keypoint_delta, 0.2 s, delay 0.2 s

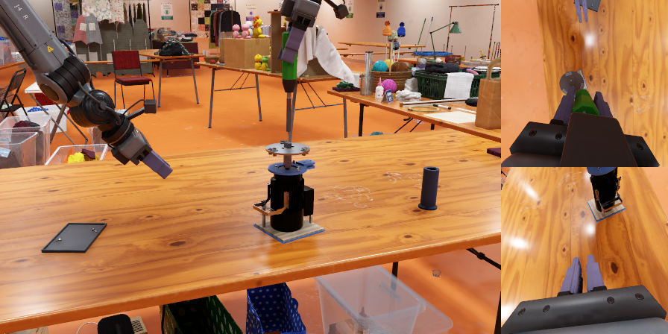R -198 317 1043, 58 72 37, 39 14 -91, 14. L 80 75 1111, -34 94 -3, -8 1 100, 37. Base. Camera 1236, 0 29 96, 100 1 0

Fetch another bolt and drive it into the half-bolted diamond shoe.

R465503500450539479445541478 L501509501504500463498500536 B500500500
